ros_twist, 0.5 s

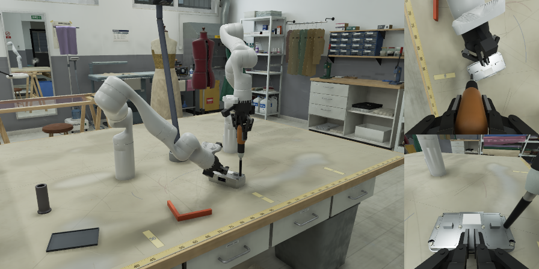R 400 -18 67, -25 78 -57, 95 30 0, 8. L 456 36 240, 0 0 -100, -99 14 0, 36. Camera 1424 -866 599, -78 56 -27, 58 81 0

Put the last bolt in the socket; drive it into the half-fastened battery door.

right_twist: {linear: {x: 0.000, y: 0.000, z: -0.009}, angular: {x: 0.00, y: 0.00, z: 0.00}}
right_gripper: {position: 0.009}
left_twist: {linear: {x: 0.000, y: 0.000, z: -0.020}, angular: {x: 0.00, y: 0.00, z: 0.00}}
left_gripper: {position: 0.020}
